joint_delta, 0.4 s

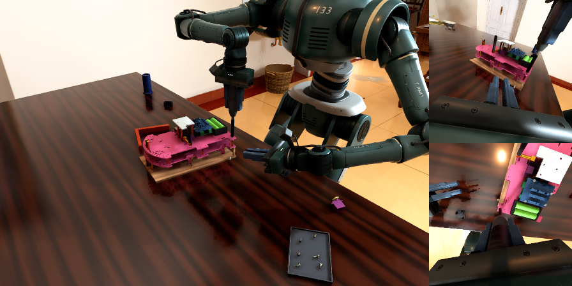R joints 84 24 -86 111 -95 93 66, 379 -39 194, 0 0 -100, 34 -94 0, 31. L joints 11 45 -36 101 -60 37 -84, 434 95 100, 33 -92 -22, -94 -34 0, 9. Torso joints 400. Base. Camera 1031 685 634, -53 -67 -51, -78 62 0

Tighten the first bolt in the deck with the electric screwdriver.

R497500497499496497499469 L500500500499500500500501 B500500500
